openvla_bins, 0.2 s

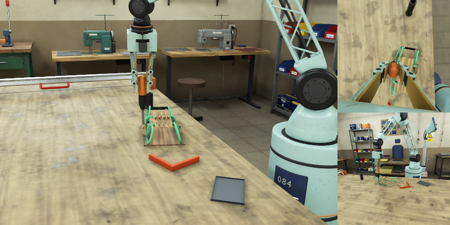R -115 -111 1500, -3 91 42, 99 -3 14, 33. Base. Camera 547, 1 -95 -30

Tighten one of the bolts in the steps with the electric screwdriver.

128 128 128 128 128 128 0 128 128 128
